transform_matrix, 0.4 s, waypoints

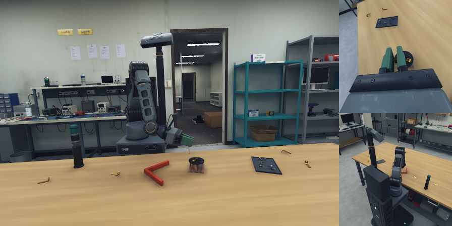R 402 345 123, 15 94 -31, 99 -15 1, 11. Base. Camera 1129 317 369, -99 -8 -15, -8 100 -4
matrix: 0.037 0.989 0.145 0.402 0.308 -0.150 0.940 0.345 0.951 0.010 -0.310 0.123; gripper: 0.011
base: 0.000 0.000 0.000

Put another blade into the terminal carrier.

matrix: 0.038 0.988 0.149 0.403 0.306 -0.153 0.940 0.355 0.951 0.010 -0.308 0.119; gripper: 0.008
